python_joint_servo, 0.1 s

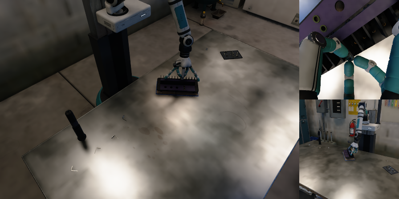R joints -14 52 104 -46 23 -72, 599 60 57, 19 -24 -95, -60 74 -31, 18, tips 0 -16 132, 108 -37 134, 9 14 133, -11 14 132, -105 -34 136. Torso joints 755. Base. Camera 1129 -772 973, -46 46 -76, 71 70 -1
arm.servo_j([-0.242, 0.905, 1.812, -0.806, 0.402, -1.260])
arm.gripper.move(0.018)
arm.move_thumb(0.000, -0.016, 0.132)
arm.move_index(0.108, -0.037, 0.134)
arm.move_middle(0.009, 0.014, 0.133)
arm.move_ring(-0.011, 0.014, 0.132)
arm.move_little(-0.105, -0.034, 0.136)
torso.move(0.755)
base.move(0.000, 0.000, 0.000)

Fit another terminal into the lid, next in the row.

arm.servo_j([-0.245, 0.910, 1.808, -0.796, 0.411, -1.214])
arm.gripper.move(0.003)
arm.move_thumb(0.000, -0.013, 0.130)
arm.move_index(0.104, -0.034, 0.137)
arm.move_middle(0.008, 0.012, 0.131)
arm.move_ring(-0.008, 0.011, 0.130)
arm.move_little(-0.099, -0.032, 0.139)
